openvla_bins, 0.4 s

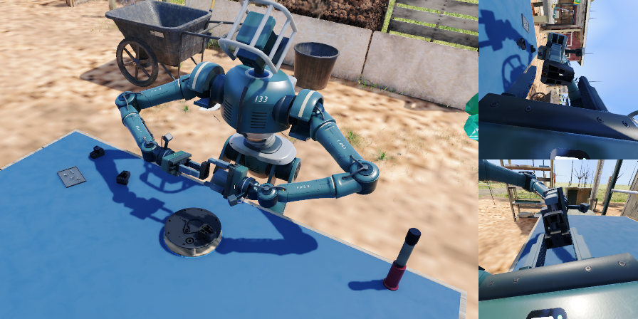R -130 40 1276, 87 33 -36, -45 25 -86, 41. L -96 43 1257, -87 -33 36, 19 -91 -36, 74. Base. Camera 980, 7 -82 -57

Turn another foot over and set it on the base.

128 128 128 128 128 128 74 117 124 134 128 128 128 171 128 128 128
